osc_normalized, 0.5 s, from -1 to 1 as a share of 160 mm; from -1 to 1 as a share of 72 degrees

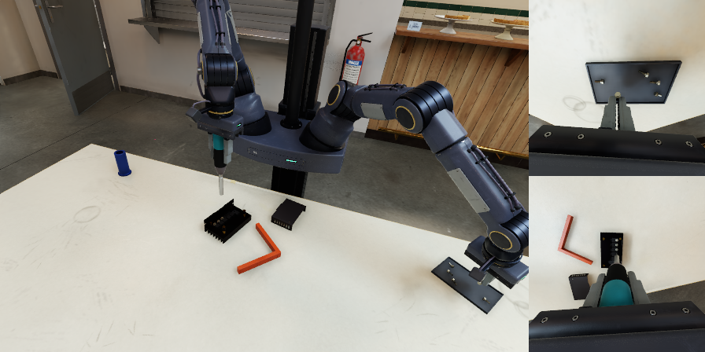R 436 -83 1011, 2 0 -100, -18 -98 0, 33. L 409 644 812, -26 24 -94, -68 -73 0, 3. Base. Camera 1037 223 1420, -78 -24 -57, -33 94 6

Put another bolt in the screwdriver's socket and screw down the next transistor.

[0.000, 0.000, 0.000, 0.000, 0.000, 0.000, 1.00, 0.058, -0.482, 0.045, -0.165, 0.034, -0.102, 1.00, 0.000, 0.000, 0.000]
